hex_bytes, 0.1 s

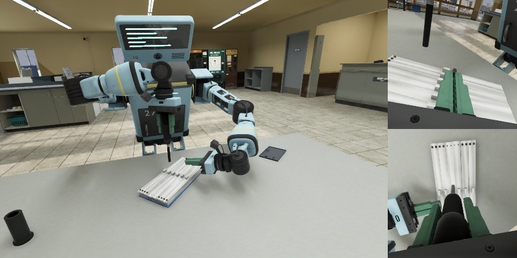R -112 228 668, -2 100 -6, -93 0 36, 34. L -38 378 694, -91 16 39, 39 1 92, 2. Base. Camera 474, -1 32 95, 100 4 0

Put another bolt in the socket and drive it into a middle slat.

75D7FE7C6800800800FF78087D58A17EE8477F9FF1800800800
